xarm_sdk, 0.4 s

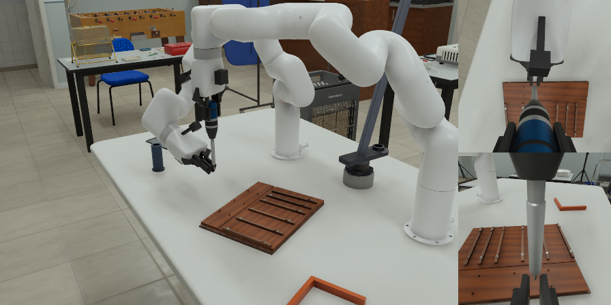R 499 -134 137, -32 87 -38, 94 35 0, 10. L 492 -109 318, -1 0 -100, -91 -42 1, 37. Camera 1018 978 688, -44 -81 -39, -88 48 -3
right.set_servo_cartesian([499.4, -133.9, 137.3, -179.8, -67.7, 110.2])
right.set_gripper_position(96)
left.set_servo_cartesian([491.7, -108.6, 317.7, 179.5, 0.3, -65.3])
left.set_gripper_position(355)

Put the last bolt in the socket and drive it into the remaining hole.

right.set_servo_cartesian([498.6, -154.8, 146.8, -180.9, -64.8, 111.1])
right.set_gripper_position(477)
left.set_servo_cartesian([491.6, -108.5, 318.9, 179.5, 0.3, -65.3])
left.set_gripper_position(263)
